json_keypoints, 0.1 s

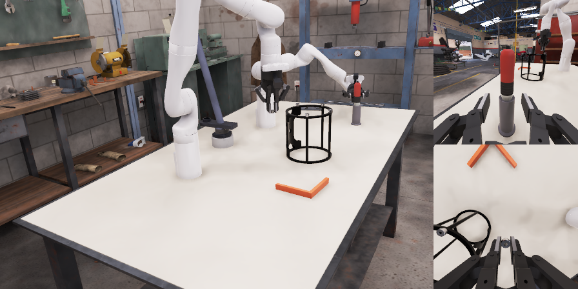R 324 -134 242, 0 0 -100, -77 -63 0, 15. L 450 561 128, 32 -95 0, -95 -32 0, 54. Camera 917 -1345 588, -54 77 -34, 83 55 -8
{"right": {"points": [324.2, -134.2, 361.9, 337.2, -123.0, 241.9, 310.3, -145.0, 241.9]}, "left": {"points": [411.3, 674.6, 127.7, 415.1, 549.1, 127.7, 484.9, 572.9, 127.8]}}

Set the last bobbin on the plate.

{"right": {"points": [326.6, -84.0, 368.9, 337.6, -74.4, 249.0, 316.8, -93.1, 248.8]}, "left": {"points": [411.2, 674.7, 127.4, 415.1, 549.2, 127.7, 484.9, 573.0, 127.7]}}
